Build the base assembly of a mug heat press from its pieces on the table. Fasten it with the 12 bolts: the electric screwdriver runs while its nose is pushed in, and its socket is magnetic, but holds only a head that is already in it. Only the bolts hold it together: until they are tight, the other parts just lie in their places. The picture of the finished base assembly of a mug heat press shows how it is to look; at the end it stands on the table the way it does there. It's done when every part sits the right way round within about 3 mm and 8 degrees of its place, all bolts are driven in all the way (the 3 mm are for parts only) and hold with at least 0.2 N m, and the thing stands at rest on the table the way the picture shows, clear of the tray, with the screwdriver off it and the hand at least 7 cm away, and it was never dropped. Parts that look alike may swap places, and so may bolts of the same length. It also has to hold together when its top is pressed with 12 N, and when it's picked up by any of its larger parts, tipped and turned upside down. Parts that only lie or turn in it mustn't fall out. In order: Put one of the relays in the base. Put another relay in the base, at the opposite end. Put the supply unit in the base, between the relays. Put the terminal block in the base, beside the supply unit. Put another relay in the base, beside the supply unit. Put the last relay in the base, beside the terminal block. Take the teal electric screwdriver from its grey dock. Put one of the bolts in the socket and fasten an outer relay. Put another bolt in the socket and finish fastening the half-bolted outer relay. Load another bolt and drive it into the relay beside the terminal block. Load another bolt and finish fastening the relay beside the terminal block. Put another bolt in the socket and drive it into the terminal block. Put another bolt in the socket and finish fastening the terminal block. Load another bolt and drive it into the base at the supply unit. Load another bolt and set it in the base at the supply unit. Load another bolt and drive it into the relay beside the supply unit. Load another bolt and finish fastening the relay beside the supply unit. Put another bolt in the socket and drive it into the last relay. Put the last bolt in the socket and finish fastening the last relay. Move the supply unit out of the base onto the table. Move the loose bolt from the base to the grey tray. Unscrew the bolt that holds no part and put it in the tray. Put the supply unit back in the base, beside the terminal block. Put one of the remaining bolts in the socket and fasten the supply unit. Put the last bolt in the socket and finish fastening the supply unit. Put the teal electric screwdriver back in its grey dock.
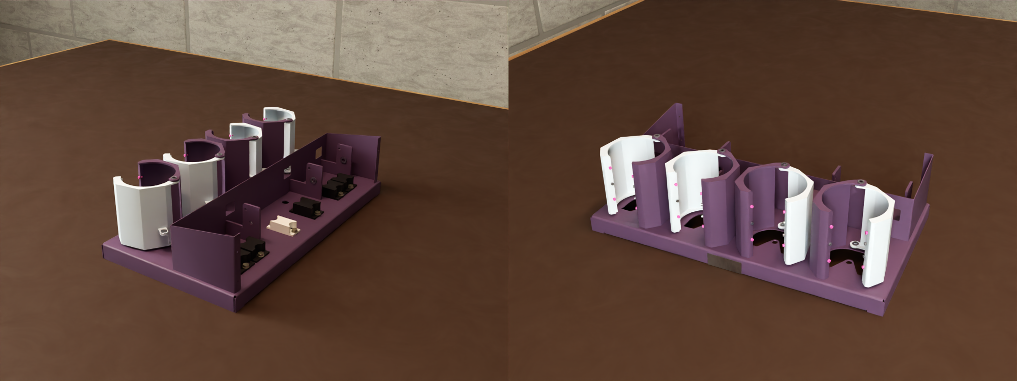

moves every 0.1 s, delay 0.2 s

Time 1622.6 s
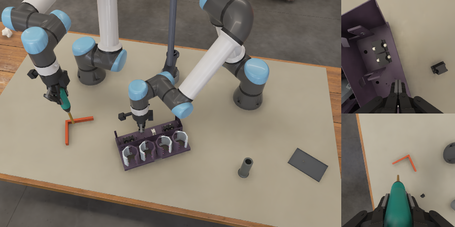C554 R398733435502600500527499596036 L469803445499600499502501600000

L500500500500550500500
L500500500500550500500
L500500500500549500500
L500500500500550500500
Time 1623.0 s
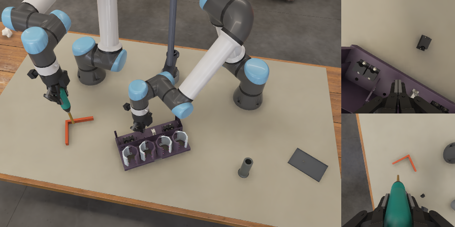C554 R398733435502600500527499596036 L469803445499600500569501572000

L500500500500550500500
L500501500500550500500
L500501500500550500500
L500500500500550500500
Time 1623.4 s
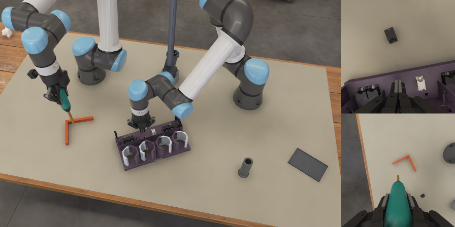C554 R398733435502600500527499596036 L469803445499600500600501506000

L500500499500550500500
L500500499499549500500
L500500500499549500500
L500499501500550500500
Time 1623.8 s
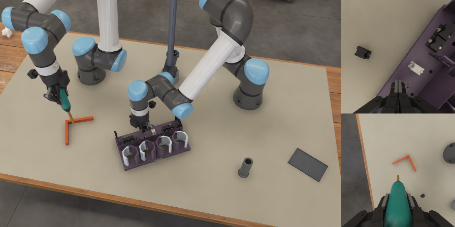C554 R398733435502600500527499596036 L469804445499600500577501436000

L500500500500550500500
L500500500500550500500
L500500500500550499500
L500500500500550500500
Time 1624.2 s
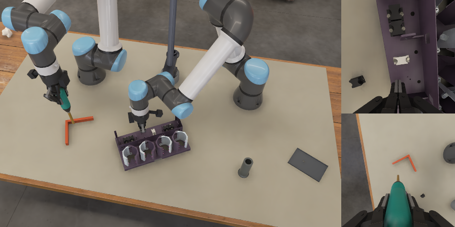C554 R398733435502600500527499596036 L469804445499600500512500401000

L500500500500549500500
L500500500500550500500
L500500500500550500500
L500500500500550500500
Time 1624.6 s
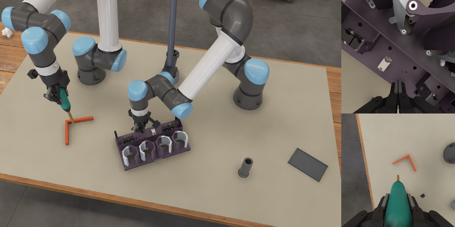C554 R398733435502600500527499596036 L469804445500600500441500419000

L500500500500549500500
L500500500500550500500
L500500500500550500500
L500500500500548500500
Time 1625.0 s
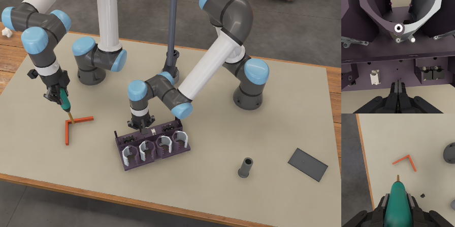C554 R398733435502600500527499596036 L469804445500600500402500482000

L500500500500545501500
L500500500500536501500
L500500500500524500500
L500500500500514500500
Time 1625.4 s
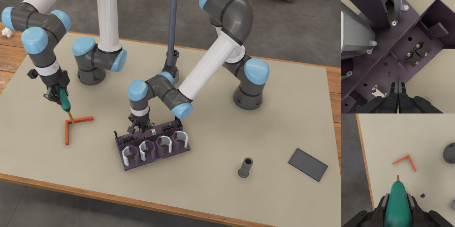C554 R398733435502600500527499596036 L469804445499600500413500549000

L500502500
L500503500
L500503500
L500503500
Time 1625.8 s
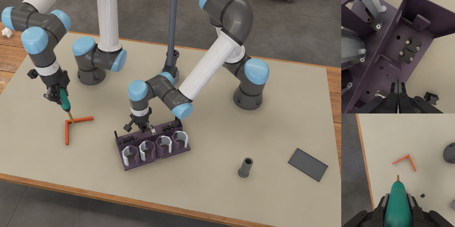C554 R398733435502600500527499596036 L469804445499600500423500564000

L500504500
L500504500500496500500
L500504500500490500500
L500504500500481500500
L500504500500469500500
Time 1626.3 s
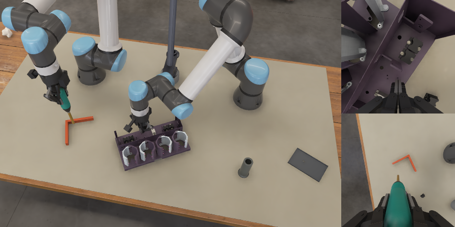C554 R398733435502600500527499596036 L469804445499600500421500561000

L500504500500459500500
L500504500500453500500
L500504500500450500500
L500504500500449499500
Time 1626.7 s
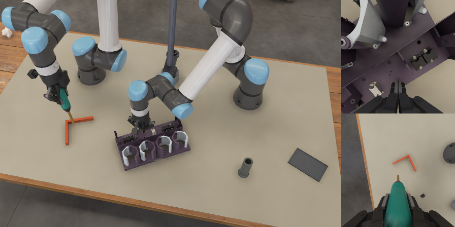C554 R398733435502600500527499596036 L469804445499600499401499516000

L500504500500449499500
L500504500500450500500
L500504500500450500500
L500504500500449500500
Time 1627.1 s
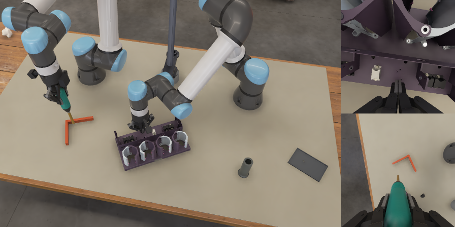C554 R398733435502600500527499596036 L469804445500600499417500444000

L500504500500448500500
L501504500500449500500
L501504500500449500500
L501504500500449500500
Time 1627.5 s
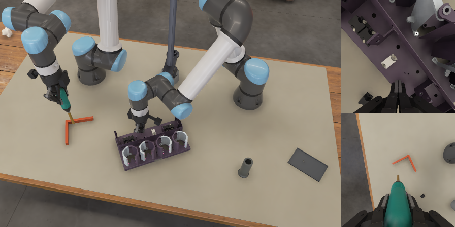C554 R398733435502600500527499596036 L469804445500600500478500402000

L500504500500450500500
L500504500500450500500
L501504500501449500500
L501504500501449500500
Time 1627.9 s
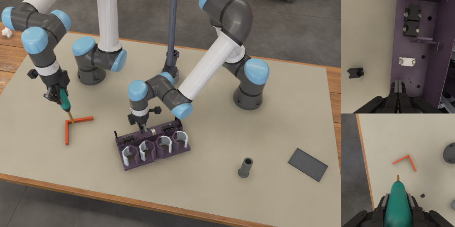C554 R398733435502600500527499596036 L469804445500600499551500414000

L501504500500449500500
L501504500500449499500
L501504500500449499500
L500504500500449500500
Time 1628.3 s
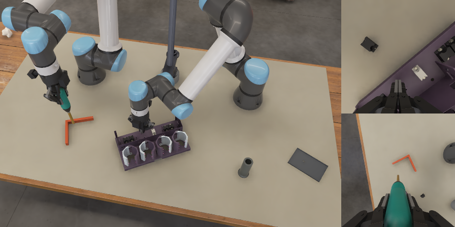C554 R398733435502600500527499596036 L469804445499600500596501473000

L500504500500449500500
L501504500500450500500
L501504500500450500500
L500504501500449500500
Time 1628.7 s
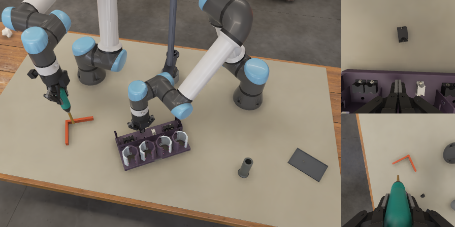C554 R398733435502600500527499596036 L469804445500600500589500546000

L500504501500449500500
L500504501500450500500
L500504500500452500500
L500504500500455500500
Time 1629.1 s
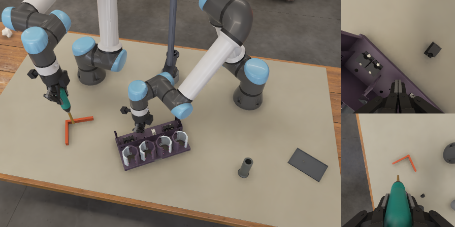C554 R398733435502600500527499596036 L469804445500600499533501594000

L500504500500463500500
L500504501500475500500
L500504501500485500500
hold
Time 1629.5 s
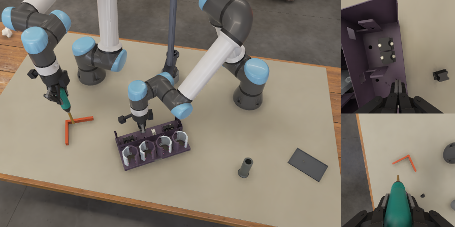C554 R398733435502600500527499596036 L469804445500600499474501597000

hold
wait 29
L500502500
L500501500
L500499500
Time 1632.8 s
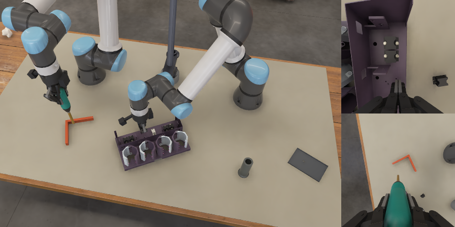C554 R398733435502600500527499596036 L469804445500600499466501594000

L500498500
L500497500
hold
L500500500
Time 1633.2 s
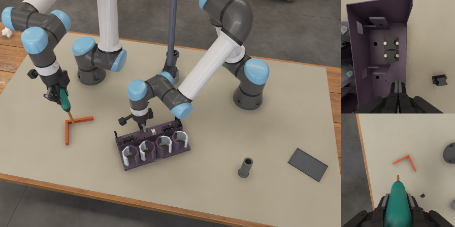C554 R398733435502600500527499596036 L469804445500600499466501594000

L500501500
hold
hold
hold
hold
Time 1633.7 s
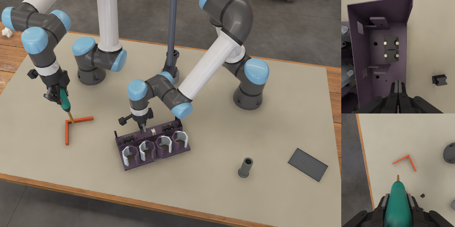C554 R398733435502600500527499596036 L469804445500600499466501594000

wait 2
L500498500
L500496501501502500514
L500495500501508500512
L500496500500515500500
L501498500500526500500
L501500500500537500500
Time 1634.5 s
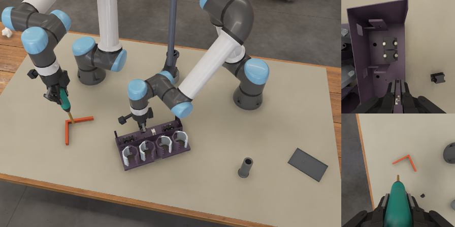C554 R398733435502600500527499596036 L469802445500600500471500596013

L500500500500544500500
L500500500500548500500
L500500500500550500500
L500500500500550500500
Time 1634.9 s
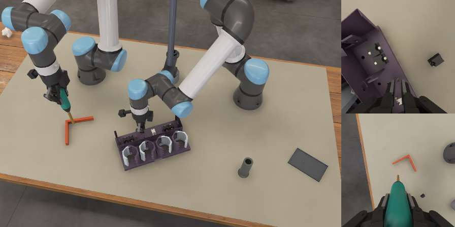C554 R398733435502600500527499596036 L469802445500600500522500598012

L500500500500550500500
L500500500500549500500
L500500500500549500500
L500500500500550500500
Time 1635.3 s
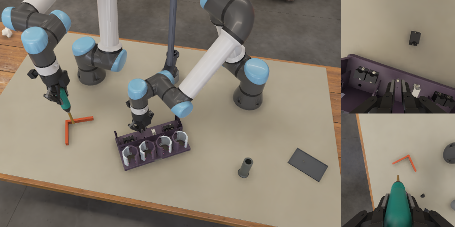C554 R398733435502600500527499596036 L469802445500600500583500556012

L500500500500550500500
L500500500500549500500
L500501500500549500500
L499501500500550500500
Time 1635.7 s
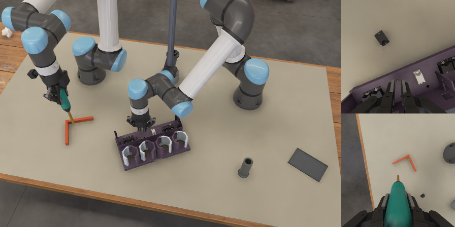C554 R398733435502600500527499596036 L469802445500600500599500484012

L499500500500550500500
L500500500500549500500
L500500500500550500500
L500500500500550500500
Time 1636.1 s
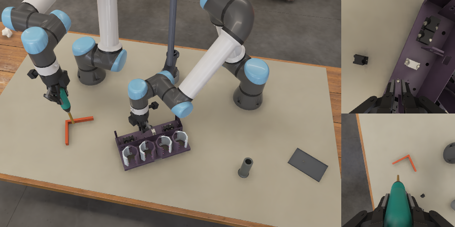C554 R398733435502600500527499596036 L469802445500600500561500421012

L500500500500550500500
L500500500500549500500
L500500500500549500500
L500500500500550500500
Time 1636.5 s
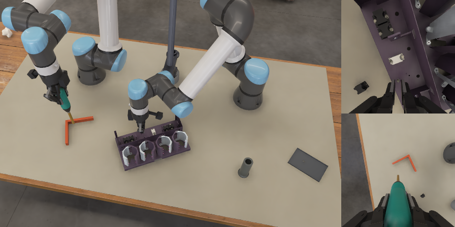C554 R398733435502600500527499596036 L469802445499600500490500400012

L500500500500550500500
L501500500500549500500
L501500500500550500500
L500500500500550500500
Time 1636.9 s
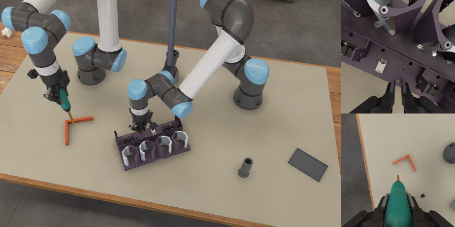C554 R398733435502600500527499596036 L469802445500600500425500434012

L500500500500550500500
L500500500500549500500
L500500500500545501500
L500500500500539501500
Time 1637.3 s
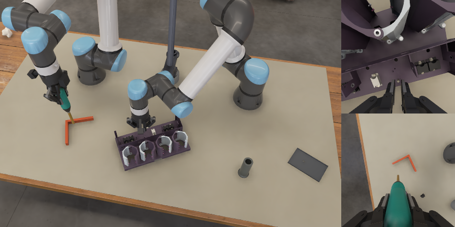C554 R398733435502600500527499596036 L469802445500600500400500504012

L500500500500529500500
L500500500500519500500
L500500500500509500500
hold
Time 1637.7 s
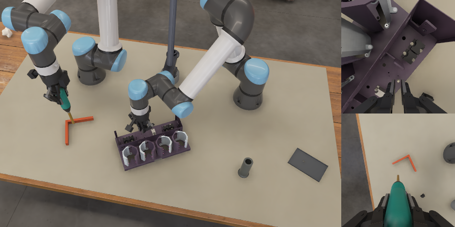C554 R398733435502600500527499596036 L469802445499600500418500558012

hold
hold
hold
hold
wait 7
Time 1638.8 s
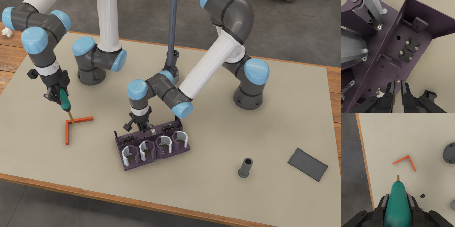C554 R398733435502600500527499596036 L469802445500600500423500564012

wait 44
L500501500
L500503500499501500500
L500505501
L499505501
L499504500
L500504500
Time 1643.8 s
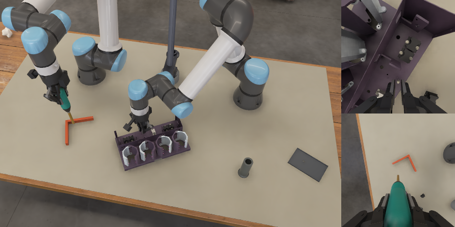C554 R398733435502600500527499596036 L469804445500600499424500565012

L500503500
L500502500
hold
hold
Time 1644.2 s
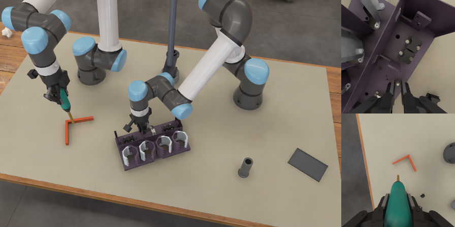C554 R398733435502600500527499596036 L469805445500600499424500565012

L500500500500500500496
hold
hold
hold
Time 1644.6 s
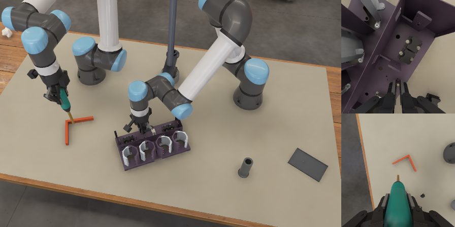C554 R398733435502600500527499596036 L469805445500600499424500565006

L500500500500500500495
hold
hold
hold
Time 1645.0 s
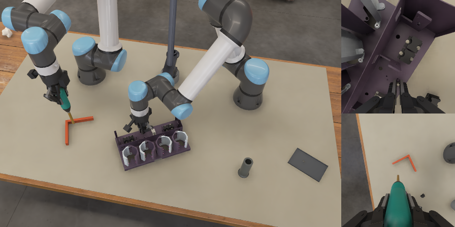C554 R398733435502600500527499596036 L469805445500600499424500565005

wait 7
L500499500500498500500
L500499500500493500500
L500499500500484500500
L500499500500472500500
L500499500500462500500
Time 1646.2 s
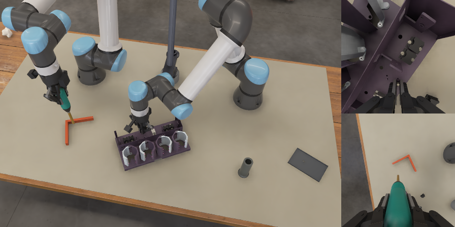C554 R398733435502600500527499596036 L469805445500600499419500559005

L500499500500455500500
L500499500500452500500
L500499500500451500500
L500499500500450500500
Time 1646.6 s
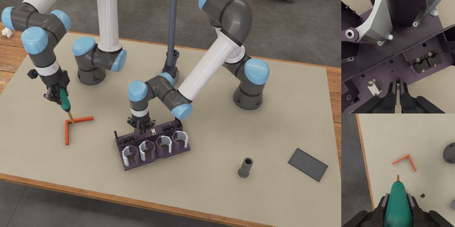C554 R398733435502600500527499596036 L469805445500600499400500503005

L500499500500450500500
L500499500500450500500
L500499500500450500500
L500499500500451500500
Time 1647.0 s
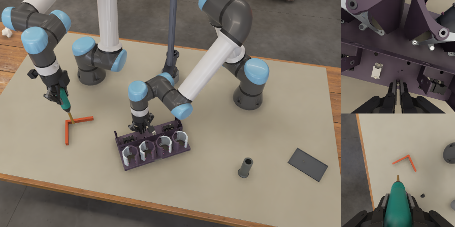C554 R398733435502600500527499596036 L469805445500600499426499433005

L500500500500450500500
L500501500500449500500
L500500500501450500500
L500500500501450500500
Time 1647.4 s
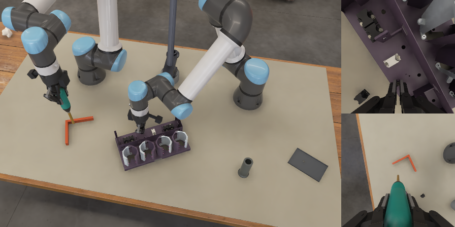C554 R398733435502600500527499596036 L469805445500600499492499400005

L500500500500450500500
L500500500500451500500
L500500500500450500500
L500500500500450500500
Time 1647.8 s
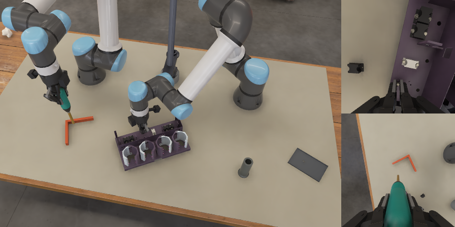C554 R398733435502600500527499596036 L469805445500600500562500422005

L500500500500451500500
L500500500500450500500
L500500500500450500500
L500500500500450500500
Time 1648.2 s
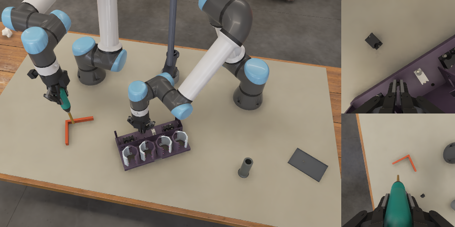C554 R398733435502600500527499596036 L469805445500600500599500485005

L500500500500450500500
L500499500500449500500
L500500500500450500500
L500500500500451500500
